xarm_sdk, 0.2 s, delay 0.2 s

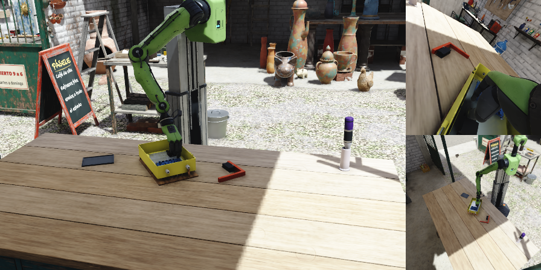R 226 -523 813, 0 -1 -100, 88 -48 0, 9, tips 15 29 124, 15 64 126, 6 43 74, -10 40 66. Base. Camera 1360 -1861 1590, -55 75 -37, 81 58 -3
arm.set_servo_cartesian([225.6, -522.6, 812.7, 179.8, 0.4, 61.2])
arm.set_gripper_position(84)
arm.move_thumb(15.0, 29.3, 124.2)
arm.move_index(15.0, 64.2, 125.7)
arm.move_middle(6.4, 43.3, 74.0)
arm.move_ring(-10.0, 40.2, 66.2)
base.move(0.0, 0.0, 0.0)

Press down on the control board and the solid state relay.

arm.set_servo_cartesian([225.1, -522.8, 810.6, 179.8, 0.4, 61.1])
arm.set_gripper_position(2)
arm.move_thumb(16.1, 42.8, 121.0)
arm.move_index(17.3, 50.0, 121.8)
arm.move_middle(6.4, 43.3, 73.0)
arm.move_ring(-10.0, 40.2, 65.3)
